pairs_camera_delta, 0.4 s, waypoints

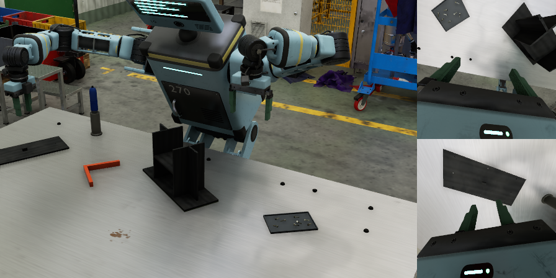R -687 -106 2072, -1 90 43, 45 -38 81, 42. L 131 -84 1753, 0 90 43, -87 -22 45, 110. Base. Camera 966, 1 -91 -42

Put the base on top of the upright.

R: position x=-18 y=+83 z=+43 rotation rx=-0.6 ry=+25.3 rz=+11.8 | L: position x=+0 y=+0 z=+0 | base forward=+0 left=+0 turn_left=+0.0
